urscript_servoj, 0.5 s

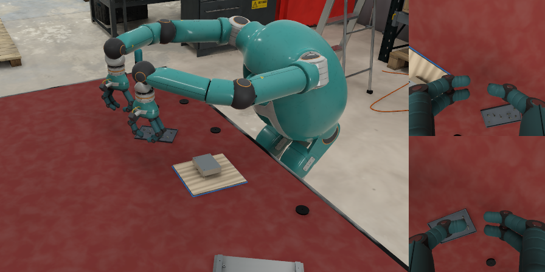R joints 120 38 -75 49 -86 94 -84, 666 -113 123, 0 1 -100, 52 -86 -1, 25, tips 0 -24 130, 12 18 130, -12 18 130. L joints 114 38 -61 54 -98 101 -19, 657 117 122, 0 0 -100, 52 -85 0, 25, tips 0 24 129, 12 -18 130, -12 -18 131. Torso joints 358. Base. Camera 1128 1323 913, -42 -74 -52, -88 48 2
servoj([2.1004, 0.6710, -1.3175, 0.8596, -1.4966, 1.6421, -1.4615]) # right
rq_move(205) # right
set_thumb([0.000, -0.024, 0.130]) # right
set_index([0.012, 0.018, 0.130]) # right
set_middle([-0.012, 0.018, 0.130]) # right
servoj([1.9896, 0.6710, -1.0602, 0.9442, -1.7074, 1.7581, -0.3283]) # left
rq_move(205) # left
set_thumb([0.000, 0.024, 0.129]) # left
set_index([0.012, -0.018, 0.130]) # left
set_middle([-0.012, -0.018, 0.131]) # left
set_torso([0.358])
set_base([0.000, 0.000, 0.0000])

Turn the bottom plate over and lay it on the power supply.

servoj([2.1004, 0.6722, -1.3171, 0.8625, -1.4969, 1.6416, -1.4592]) # right
rq_move(240) # right
set_thumb([0.000, -0.012, 0.125]) # right
set_index([0.012, 0.009, 0.126]) # right
set_middle([-0.012, 0.009, 0.126]) # right
rq_move(239) # left
set_thumb([0.000, 0.012, 0.125]) # left
set_index([0.012, -0.009, 0.127]) # left
set_middle([-0.012, -0.009, 0.127]) # left
